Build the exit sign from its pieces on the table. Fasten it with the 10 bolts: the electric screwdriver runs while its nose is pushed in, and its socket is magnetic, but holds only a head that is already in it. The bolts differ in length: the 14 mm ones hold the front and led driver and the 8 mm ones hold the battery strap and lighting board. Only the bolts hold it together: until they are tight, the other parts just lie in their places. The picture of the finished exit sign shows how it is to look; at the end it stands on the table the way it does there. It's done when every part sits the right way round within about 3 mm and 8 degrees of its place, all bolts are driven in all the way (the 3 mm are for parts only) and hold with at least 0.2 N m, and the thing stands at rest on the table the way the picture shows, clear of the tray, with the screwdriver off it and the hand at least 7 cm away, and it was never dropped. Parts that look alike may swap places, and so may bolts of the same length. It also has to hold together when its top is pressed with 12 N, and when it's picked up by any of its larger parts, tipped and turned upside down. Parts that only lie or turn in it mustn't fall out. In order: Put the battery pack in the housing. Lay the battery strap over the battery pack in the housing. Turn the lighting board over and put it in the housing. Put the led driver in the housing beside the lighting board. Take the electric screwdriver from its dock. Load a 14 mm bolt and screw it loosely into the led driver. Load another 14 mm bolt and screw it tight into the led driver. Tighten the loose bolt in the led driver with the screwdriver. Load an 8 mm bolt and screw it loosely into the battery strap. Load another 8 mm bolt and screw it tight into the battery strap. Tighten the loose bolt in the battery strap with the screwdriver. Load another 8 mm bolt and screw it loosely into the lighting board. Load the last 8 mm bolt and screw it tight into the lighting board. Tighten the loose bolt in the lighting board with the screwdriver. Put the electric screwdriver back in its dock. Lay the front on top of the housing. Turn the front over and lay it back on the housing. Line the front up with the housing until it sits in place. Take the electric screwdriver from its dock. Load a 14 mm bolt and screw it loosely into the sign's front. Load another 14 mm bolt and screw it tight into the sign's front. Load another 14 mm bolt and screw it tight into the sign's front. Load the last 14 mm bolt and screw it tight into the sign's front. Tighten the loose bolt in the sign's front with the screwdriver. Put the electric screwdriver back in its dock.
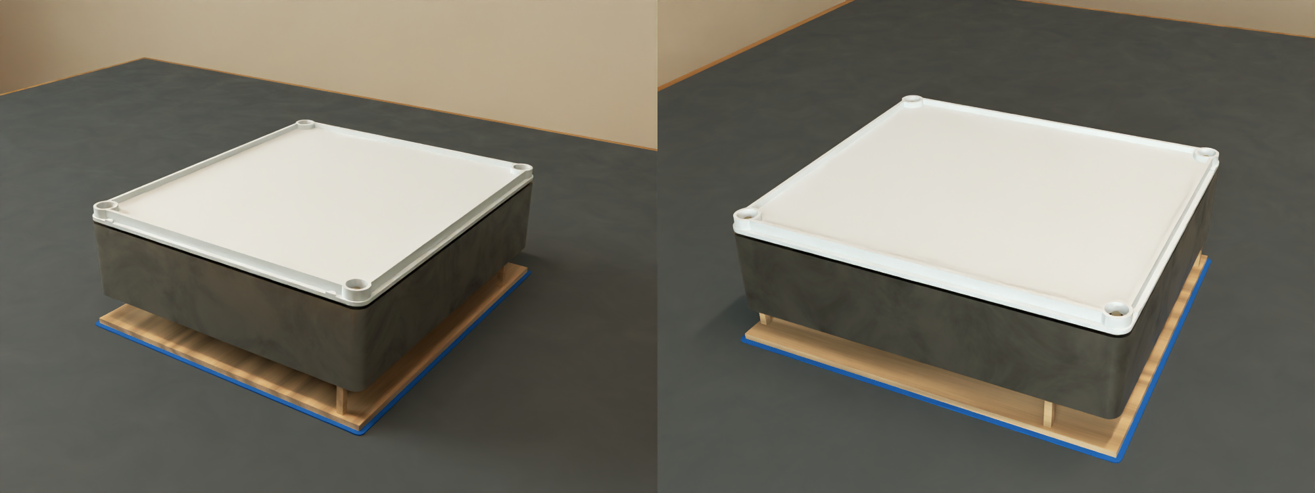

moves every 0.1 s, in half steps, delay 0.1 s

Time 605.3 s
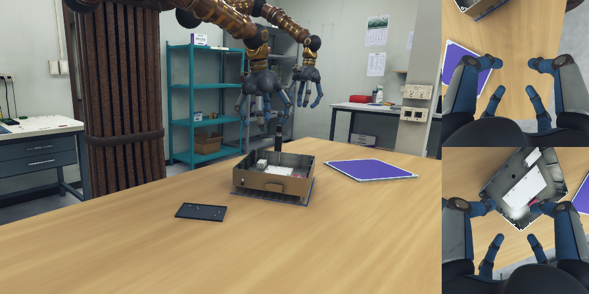C514 R543541509518598512595486472099t500436679i553500679m500555679r446500679e449441442 L602536611489599490401489505079t500550679i549500679m500451679r450500679e547415686

R581480541504488488500t500501499i497500499m500497499r503500499 L554494414491504507500
R577478542504488488500t500508498i485500496m500485496r515500496e548514549 L551492418491504507500e550542428
R573480542503488490500t500516495i474500491m500474491r526500491 L551494422493504507500
R571482542503490490500t500523493i469500487m500468487r532500487e547516555 L553496422493504507500
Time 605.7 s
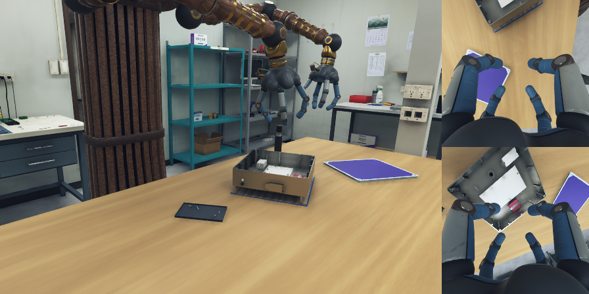C514 R562537518523596517596481480083t500445678i547500678m500547678r452500678e459444452 L615535592481597484402482509079t500550679i549500679m500451679r450500679e559424671

R554488533503492492500t500498502i512500504m500511504r489500504 L550496424493502505500
R537490525503494494500t500490505m500522508r478500508 L548494428493502505500
R516496514i524500508m500524508 L534492442494504503500e528534425
R501496504501500496500t500497501e507502509 L519494462496502501500
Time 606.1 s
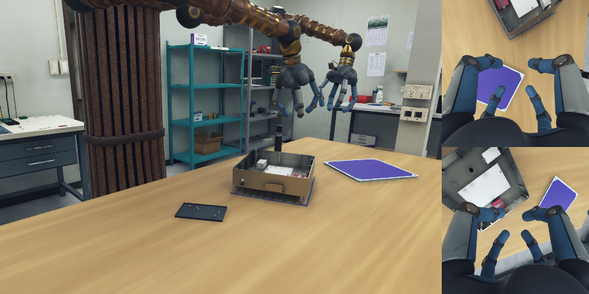C514 R575534526525595521597478487067t500453678i540500677m500540677r460500677e467446461 L627535575474595480404477512079t500550679i549500679m500451679r450500679e568434654

L507494481498500500500
L499494496
hold
hold
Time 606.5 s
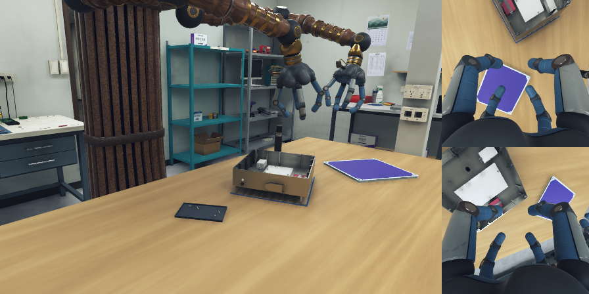C514 R575534527526594521596476487079t500451679i550500679m500549679r451500679e467446461 L629534570473594478404475514079t500550679i549500679m500451679r450500679e570434648

hold
hold
B500501499
L496496499 B499505498
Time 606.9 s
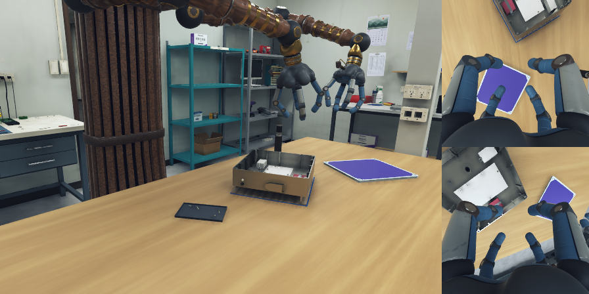C514 R576534527526594521596476487079t500451679i550500679m500549679r450500679e467446461 L630534570473594478404476514079t500550679i549500679m500451679r450500679e570434648

B498509496
B497514494
B496518493
B495523491
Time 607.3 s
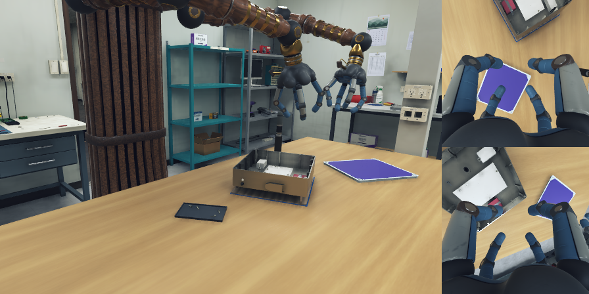C514 R577534528527594521596476485079t500451679i550500679m500549679r450500679e468446464 L631534570473594479404476515079t500550679i549500679m500451679r450500679e573434649

B494527489
B494530487
B493533485
B492537484
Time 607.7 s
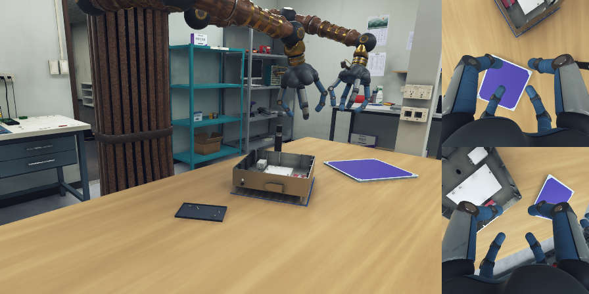C514 R581534532527594520595476482079t500451679i550500679m500549679r450500679e470446472 L637534573472594479405476518079t500550679i549500679m500451679r450500679e581434653

R498498500 B492540482
B491543481
B490546481
B490548480
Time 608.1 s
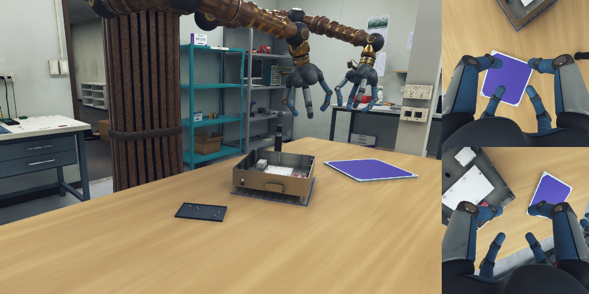C514 R588534538528594518594476477079t500451679i550500679m500550679r450500679e473446483 L646534575471594481406476523079t500550679i549500679m500451679r450500679e594434659

B490550478
B490551478
B490552478
B489553477
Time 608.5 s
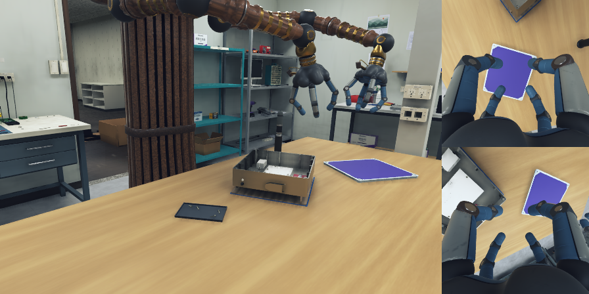C514 R597534545530594516593476471079t500451679i550500679m500550679r450500679e479446498 L657534579470594483407476529079t500550679i549500679m500451679r450500679e611434665

B489554476
B489555477
B489554477
B489553477
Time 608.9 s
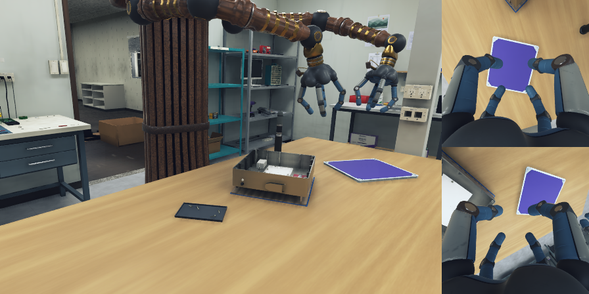C514 R607534552531594514590476464079t500451679i550500679m500550679r450500679e486446513 L669534581469594485410476536079t500550679i549500679m500451679r450500679e629434670

B490552478
B490551478
B490549478
B490547479
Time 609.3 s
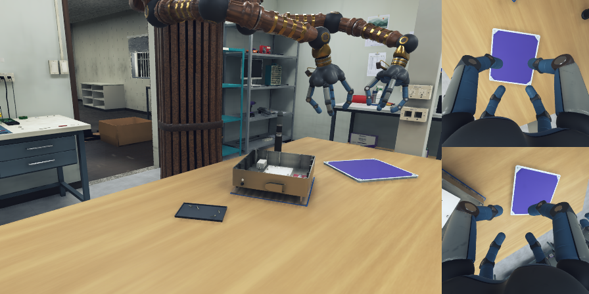C514 R617534557532594512588476458079t500451679i550500679m500550679r450500679e494446527 L681534582468594487413476542079t500550679i549500679m500451679r450500679e648434674

B491545481
B491542482
B492539483
B493536485
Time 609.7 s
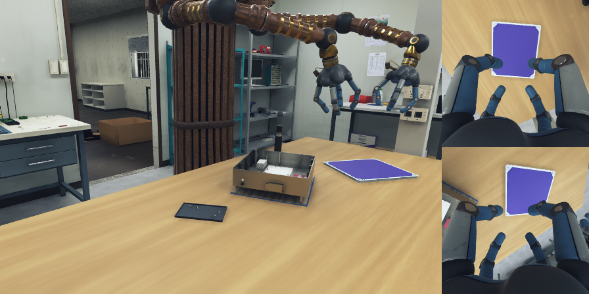C514 R626534562532594510585476453079t500451679i550500679m500550679r450500679e501446539 L692534583467594489415476547079t500550679i549500679m500451679r450500679e664434677

B493533486
B494529487
B495525489
B495521492
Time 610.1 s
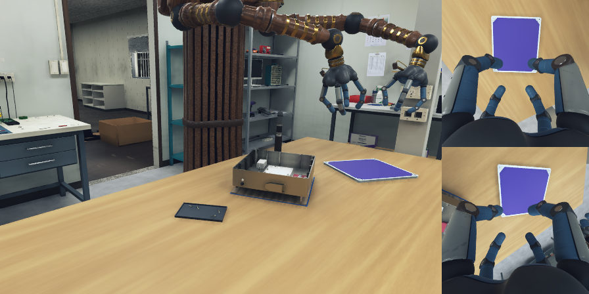C514 R633534565533594509583476449079t500451679i550500679m500550679r450500679e507446548 L700534583467594491418476551079t500550679i549500679m500451679r450500679e676434678

B496516493
B497512494
B498508496
hold
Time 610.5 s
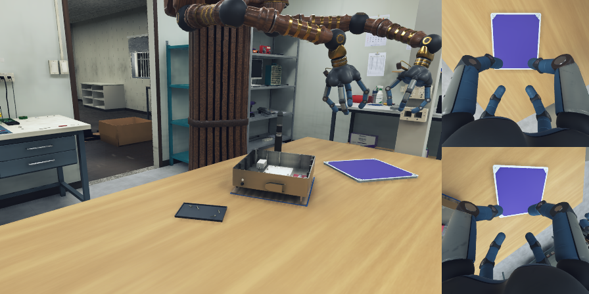C514 R636534566533594508582476447079t500451679i550500679m500550679r450500679e510446552 L704534583466594492419476553079t500550679i549500679m500451679r450500679e682434678

hold
hold
hold
hold
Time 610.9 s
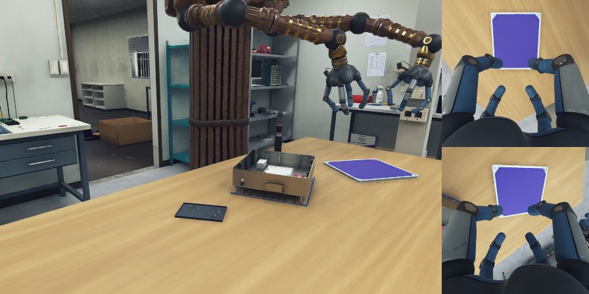C514 R636534566533594508581476447079t500451679i550500679m500550679r450500679e510446553 L704534582467594492419476553079t500550679i549500679m500451679r450500679e683434678

hold
hold
hold
hold
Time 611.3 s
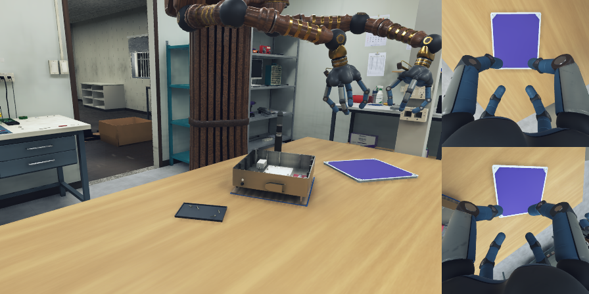C514 R637534566533594508581476447079t500451679i550500679m500550679r450500679e511446553 L704534583466594492419476553079t500550679i549500679m500451679r450500679e683434678

hold
hold
R498500502 L498500502
R498506502 L498506502
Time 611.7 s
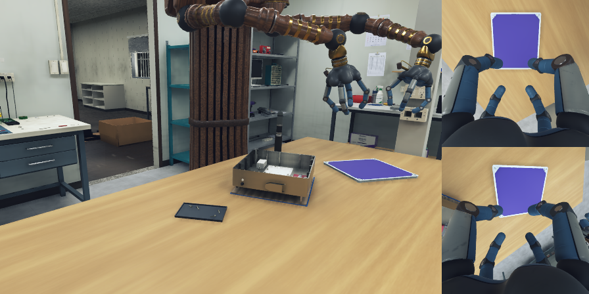C514 R637534566533594508581476447079t500451679i550500679m500550679r450500679e511446553 L704534582467594492419476553079t500550679i549500679m500451679r450500679e683434678

R496518501 L496516501
R496530501e506538503 L496528501e497542490
R498538502e506552503 L496538501
R498546502e508558503 L498548502
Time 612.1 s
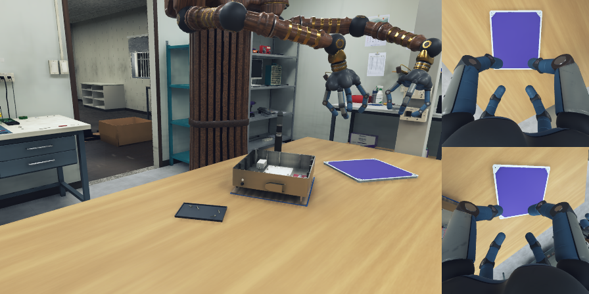C514 R636540566533594508581476447079t500451679i550500679m500550679r450500679e511449553 L704540583467594492419476553079t500550679i549500679m500451679r450500679e683438678

R498552502e508562503 L498552502e498564488
R497560504e508568501 L496560501e497572490
R496564501e508572501 L498564502e497576490
R496566501e508574499 L498566502e497578490
